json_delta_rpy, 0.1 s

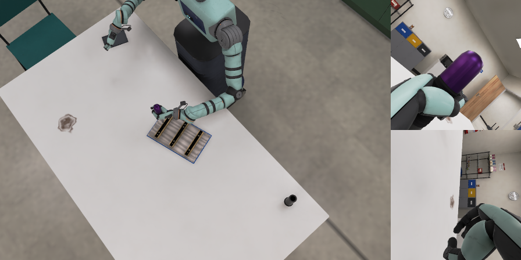R 530 -301 147, 49 -40 -77, 74 67 13, 3, tips 14 28 90, 15 51 92, 6 36 62. L 578 221 250, 18 -97 13, -98 -19 -5, 0, tips 30 -52 87, 16 -28 65, 5 -26 63. Base. Camera 829 980 1909, -19 -29 -94, -76 64 -5

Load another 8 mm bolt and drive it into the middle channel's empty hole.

{"right": {"position": {"x": 8.7, "y": -7.7, "z": 0.8}, "rotation": {"roll": 0.8, "pitch": 0.5, "yaw": -0.6}}, "left": {"position": {"x": 8.2, "y": 21.9, "z": -3.0}, "rotation": {"roll": 0.3, "pitch": -0.4, "yaw": 3.5}}}
